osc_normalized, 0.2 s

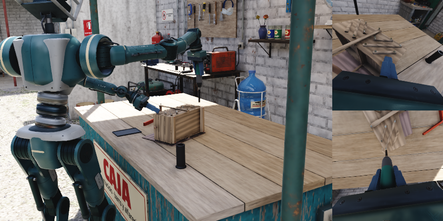R 607 -491 344, 13 -9 -99, 58 82 0, 32. L 421 -312 169, 12 -88 -47, -99 -13 -1, 0. Base. Camera -1197 -972 599, 91 34 -24, 35 -94 -3

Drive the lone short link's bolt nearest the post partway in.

[0.000, 0.000, 0.000, 0.000, 0.000, 0.000, 1.00, 0.000, 0.000, 0.000, 0.000, 0.000, 0.000, 1.00, 0.000, 0.000, 0.000]
